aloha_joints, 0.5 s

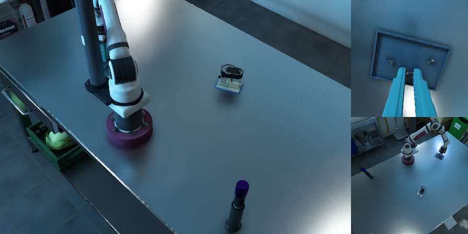R joints -64 48 96 -11 43 111, 187 389 19, 0 0 -100, 85 53 0, 12. Camera -563 -808 1102, 48 49 -73, 72 -70 1
[-1.122, 0.832, 1.673, -0.190, 0.745, 1.940, 0.15]

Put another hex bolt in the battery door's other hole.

[-1.122, 0.826, 1.678, -0.192, 0.738, 1.946, 0.33]
